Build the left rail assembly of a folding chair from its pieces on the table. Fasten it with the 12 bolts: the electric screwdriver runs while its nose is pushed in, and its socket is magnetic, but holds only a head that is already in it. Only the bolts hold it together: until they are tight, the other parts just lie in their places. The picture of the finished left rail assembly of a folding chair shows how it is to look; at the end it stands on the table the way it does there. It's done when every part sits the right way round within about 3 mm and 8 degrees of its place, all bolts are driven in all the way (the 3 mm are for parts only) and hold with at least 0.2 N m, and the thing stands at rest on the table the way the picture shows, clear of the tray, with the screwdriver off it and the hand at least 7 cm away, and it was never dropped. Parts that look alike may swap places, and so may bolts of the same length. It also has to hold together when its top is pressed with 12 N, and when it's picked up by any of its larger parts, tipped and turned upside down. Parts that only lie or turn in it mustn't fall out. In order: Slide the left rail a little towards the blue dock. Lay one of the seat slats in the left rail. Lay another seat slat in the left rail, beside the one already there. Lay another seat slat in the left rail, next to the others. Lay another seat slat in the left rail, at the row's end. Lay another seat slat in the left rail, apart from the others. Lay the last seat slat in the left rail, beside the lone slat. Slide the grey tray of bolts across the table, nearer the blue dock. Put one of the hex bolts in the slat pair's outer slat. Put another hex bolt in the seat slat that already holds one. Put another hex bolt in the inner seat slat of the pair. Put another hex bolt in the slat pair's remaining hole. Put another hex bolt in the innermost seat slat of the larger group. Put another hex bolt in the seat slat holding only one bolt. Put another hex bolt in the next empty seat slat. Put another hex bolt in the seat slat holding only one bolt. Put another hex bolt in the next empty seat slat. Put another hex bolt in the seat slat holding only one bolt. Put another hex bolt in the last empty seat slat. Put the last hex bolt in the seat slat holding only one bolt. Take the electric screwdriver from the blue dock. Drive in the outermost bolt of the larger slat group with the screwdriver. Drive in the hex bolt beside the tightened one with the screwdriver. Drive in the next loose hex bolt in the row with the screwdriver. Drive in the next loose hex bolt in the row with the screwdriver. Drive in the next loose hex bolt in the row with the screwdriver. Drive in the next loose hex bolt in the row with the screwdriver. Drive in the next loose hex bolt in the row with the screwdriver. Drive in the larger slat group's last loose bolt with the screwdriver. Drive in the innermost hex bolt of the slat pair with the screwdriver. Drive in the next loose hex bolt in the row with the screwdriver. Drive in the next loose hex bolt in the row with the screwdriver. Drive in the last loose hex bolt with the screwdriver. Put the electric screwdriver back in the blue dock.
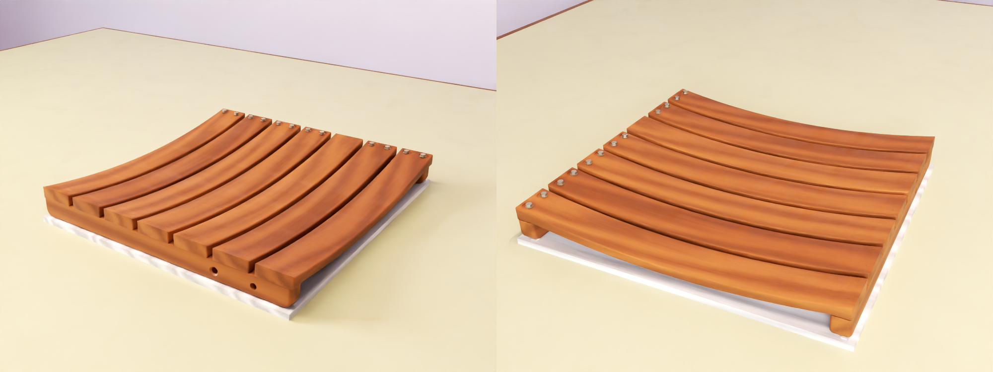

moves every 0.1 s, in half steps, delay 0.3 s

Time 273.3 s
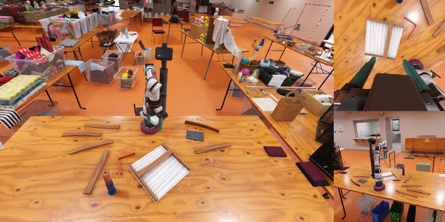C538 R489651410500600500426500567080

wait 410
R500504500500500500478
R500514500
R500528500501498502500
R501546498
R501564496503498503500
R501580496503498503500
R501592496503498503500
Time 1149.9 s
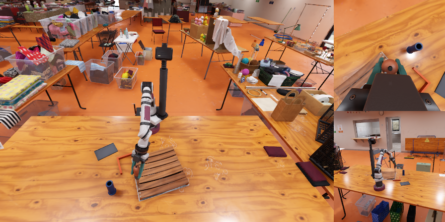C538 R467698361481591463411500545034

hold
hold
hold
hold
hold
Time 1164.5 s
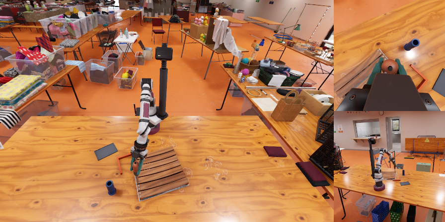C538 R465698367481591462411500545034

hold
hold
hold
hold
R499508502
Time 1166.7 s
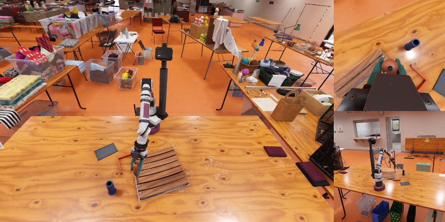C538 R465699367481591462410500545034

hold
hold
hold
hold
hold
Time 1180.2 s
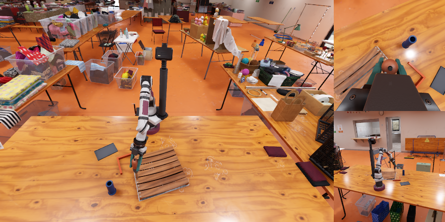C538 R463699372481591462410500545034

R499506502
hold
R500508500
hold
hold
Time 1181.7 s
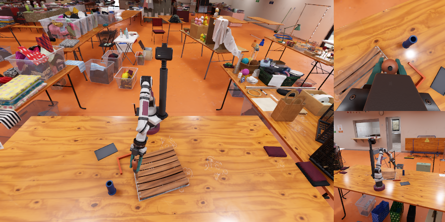C538 R463699372482591462410500544034

hold
hold
hold
hold
R500500500
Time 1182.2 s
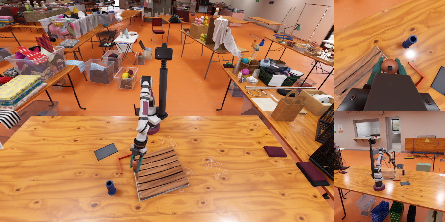C538 R463699372481591462410500545034

R499492502
R499494502
hold
hold
hold
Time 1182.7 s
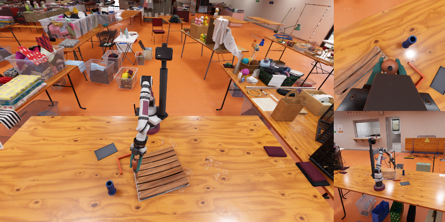C538 R463698372481591462410500545034

hold
hold
hold
hold
hold
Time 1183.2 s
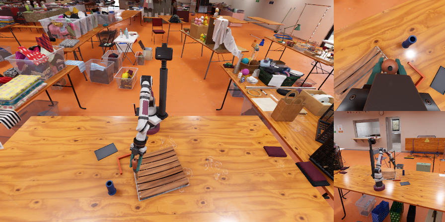C538 R463698372481591462411500545034

hold
hold
hold
hold
hold
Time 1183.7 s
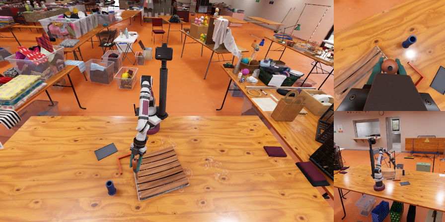C538 R463698372481591462411500545034

hold
hold
hold
hold
hold
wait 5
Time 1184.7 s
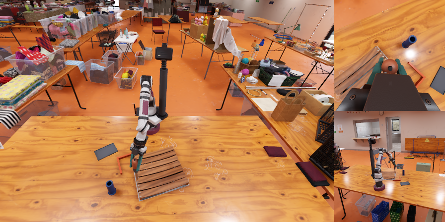C538 R463698372481591462411500545034

hold
hold
hold
hold
hold
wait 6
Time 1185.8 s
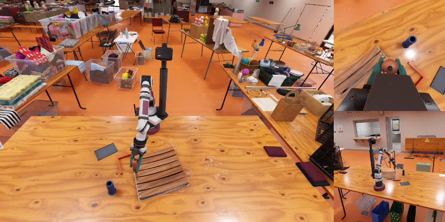C538 R463698372481591462411500545034

hold
hold
hold
hold
hold
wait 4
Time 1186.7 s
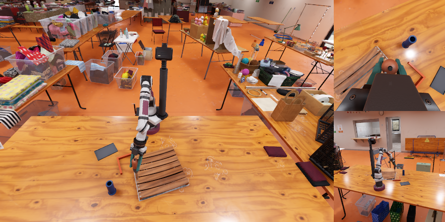C538 R463698372481591462411500545034

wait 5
R498500499
hold
R498498499
R498496499
R500494500
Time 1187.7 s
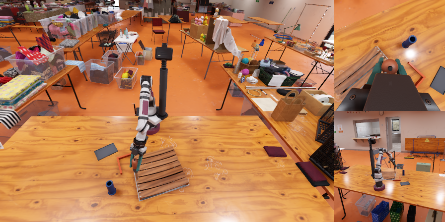C538 R463698372482591463411500545034

R502492501
hold
R502492501
R502494501
R502494501
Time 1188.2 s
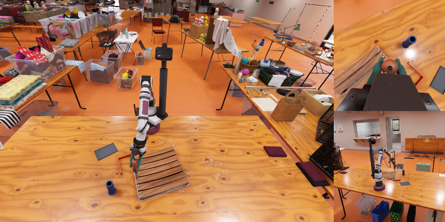C538 R463698372481591463411500545034

hold
hold
hold
hold
hold
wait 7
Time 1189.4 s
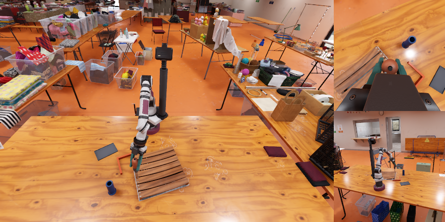C538 R463697372481591463411500545034

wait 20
R499496502
R498492506
R495490517
R492492527
R492494527
R494498519
R497498510
hold
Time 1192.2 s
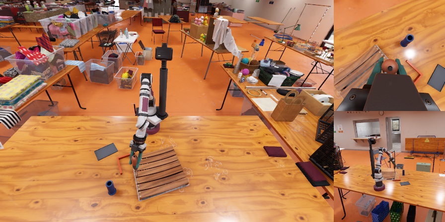C538 R462695376481591462410500545034

hold
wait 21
R499500502
hold
R500502500
R500504500
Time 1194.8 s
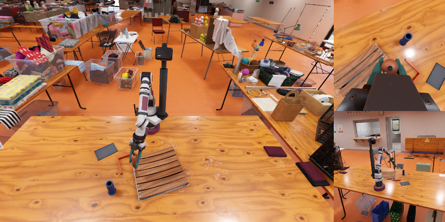C538 R461695377481591463411500545034

R498504499
R498504499
R500506500
R500506500
R500506500
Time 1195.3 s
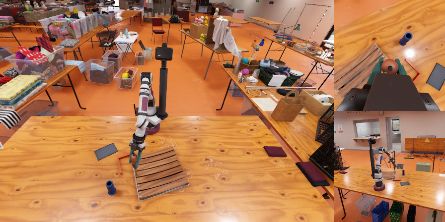C538 R461696377481591463411500545034

hold
hold
R500500500
R500498500
hold
hold
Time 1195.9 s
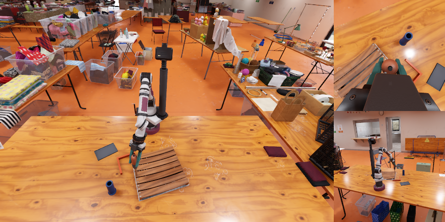C538 R461697377481591463411500545034

hold
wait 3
R499504502
R499508502
R500510500
R500510500
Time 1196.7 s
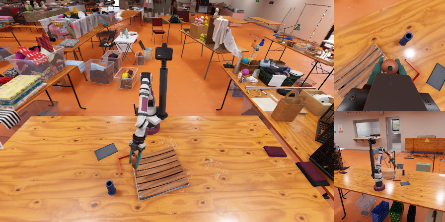C538 R461697377481591463411500545034

hold
hold
hold
hold
hold
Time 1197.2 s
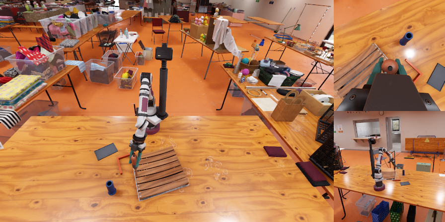C538 R461697377481591463410500545034

R500508500
hold
hold
hold
hold
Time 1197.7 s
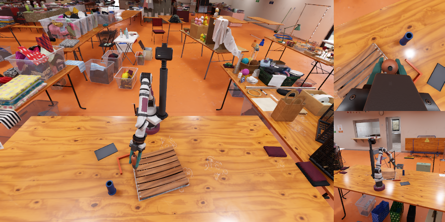C538 R461698377481591463410500545034

hold
hold
R499506502
hold
hold
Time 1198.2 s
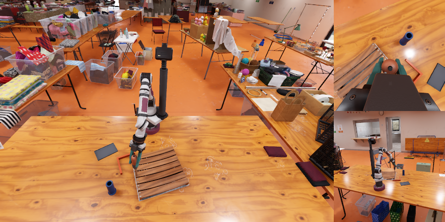C538 R461698377481591463410500545034

hold
hold
hold
hold
hold
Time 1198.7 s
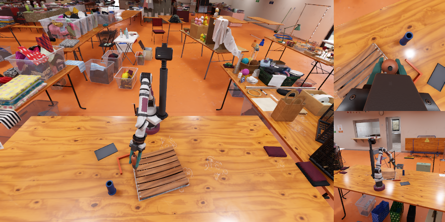C538 R461698377481591462410500545034

hold
hold
R500506500
hold
hold
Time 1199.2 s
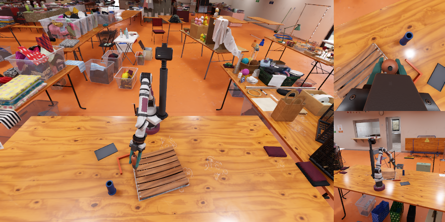C538 R461698377481591462410500545034

R499506502
hold
hold
R500506500
hold
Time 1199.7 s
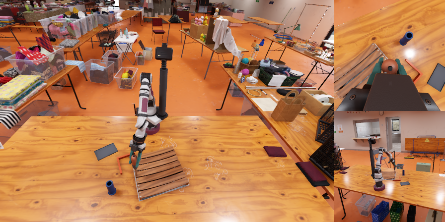C538 R461698377481591462410500545034

hold
R499506502
hold
R500506500
hold
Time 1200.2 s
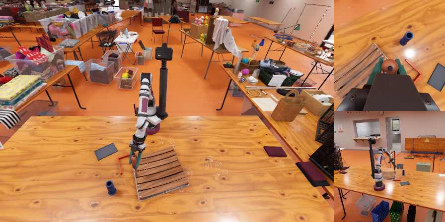C538 R461698377481591462410500545034

hold
R499506502
hold
hold
R500506500
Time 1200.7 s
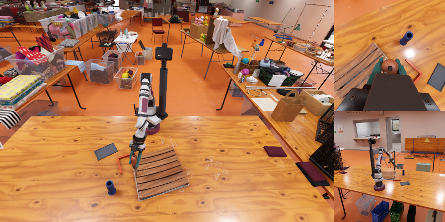C538 R461698377481591463410500545034

hold
hold
R499506502
R499508502
hold
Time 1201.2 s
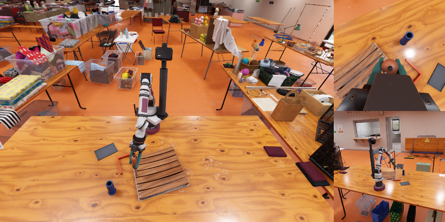C538 R461699377481591463410500545034

hold
R500508500
hold
hold
hold
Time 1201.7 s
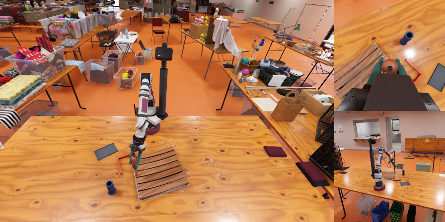C538 R461699377481591462410500545034

R499508502
hold
hold
hold
hold
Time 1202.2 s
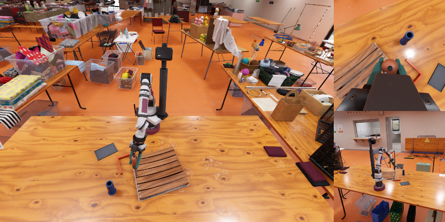C538 R461699377481591462410500545034

hold
R499504502
R499496502
R499494502
hold
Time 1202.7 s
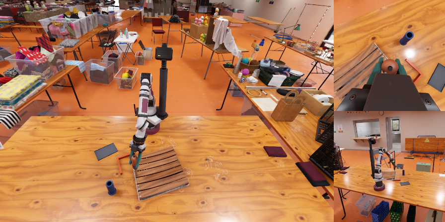C538 R461699377481591462410500545034

hold
hold
hold
hold
R498500499
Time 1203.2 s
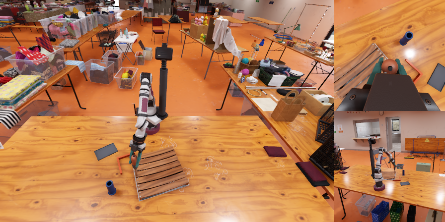C538 R461698378481591462410500545034

hold
hold
R500496500
R500494500
R502494501
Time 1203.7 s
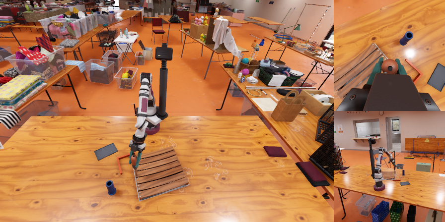C538 R461698377482591463411500545034

R504492501
hold
R504492501
R502494501
hold
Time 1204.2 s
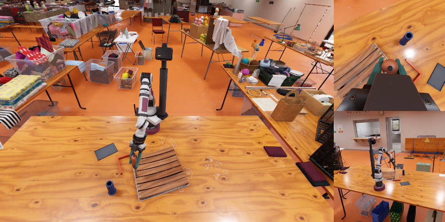C538 R461697378481591463411500545034

hold
hold
R499498502
hold
hold
R500498500
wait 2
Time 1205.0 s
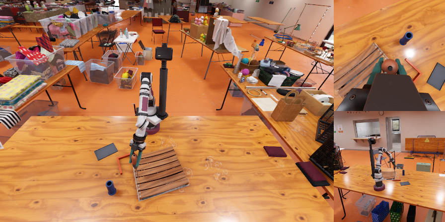C538 R461697378481591463411500545034

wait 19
R499496502
R499492504
R494490513
R492490520
R492494520
R495498515
hold
hold
